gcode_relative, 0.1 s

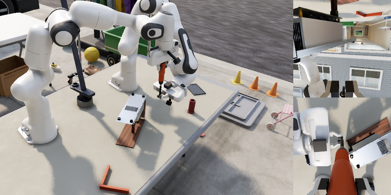R 475 130 381, 2 1 -100, -16 -99 -1, 35. L 476 141 193, -17 -97 -19, 99 -17 0, 8. Camera 1164 -1007 1012, -48 70 -53, 80 59 6

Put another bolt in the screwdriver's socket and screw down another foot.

T1 G91 G1 X-0.6 Y0.7 Z0.1 A0.1 B0.0 C-0.5 S0.0
T2 G91 G1 X-0.1 Y5.1 Z0.9 A0.0 B0.0 C0.0 S16.1
